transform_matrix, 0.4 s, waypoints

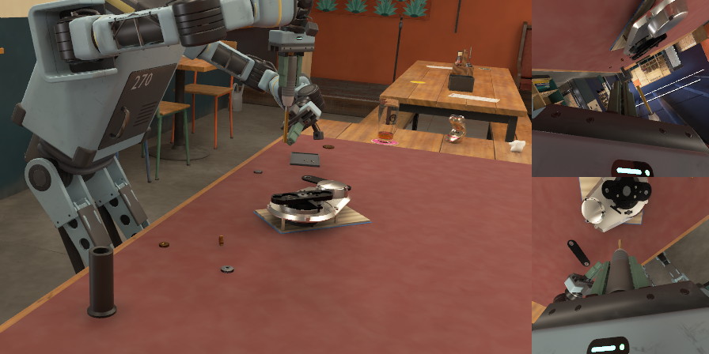R 501 -31 320, 0 1 -100, -51 -86 0, 31. L 484 98 145, -1 -92 -40, 73 -27 62, 2. Base. Camera 906 -1508 532, -28 92 -29, 95 31 6
right matrix: 0.860 -0.510 -0.004 0.501 -0.510 -0.860 0.008 -0.031 -0.007 -0.005 -1.000 0.320; gripper: 0.031
left matrix: 0.681 0.732 -0.006 0.484 0.287 -0.274 -0.918 0.098 -0.674 0.623 -0.397 0.145; gripper: 0.002
base: 0.000 0.000 0.000

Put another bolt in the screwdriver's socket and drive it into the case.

right matrix: 0.860 -0.510 -0.004 0.501 -0.510 -0.860 0.009 -0.031 -0.008 -0.005 -1.000 0.321; gripper: 0.000
left matrix: 0.251 0.968 -0.007 0.495 0.235 -0.068 -0.970 0.047 -0.939 0.242 -0.244 0.149; gripper: 0.000
